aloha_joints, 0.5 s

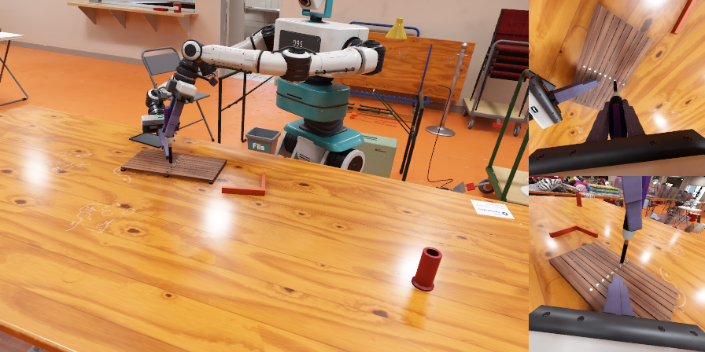R joints 60 36 -76 58 -47 50 -85, 611 -109 32, 23 82 -53, 96 -27 1, 0. L joints 87 -3 -84 49 -109 77 -142, 643 -45 144, 33 -9 -94, 26 97 0, 27. Torso joints 321. Base. Camera 1171 1006 570, -60 -67 -44, -76 64 7
[1.523, -0.060, -1.459, 0.855, -1.894, 1.350, -2.471, 0.21, 1.042, 0.630, -1.319, 1.012, -0.815, 0.878, -1.489, 0.00, 0.321, 0.000, 0.000, 0.000]

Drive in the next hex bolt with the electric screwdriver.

[1.510, -0.057, -1.466, 0.861, -1.900, 1.338, -2.468, 0.00, 1.042, 0.628, -1.323, 1.010, -0.819, 0.879, -1.486, 0.00, 0.321, 0.000, 0.000, 0.000]
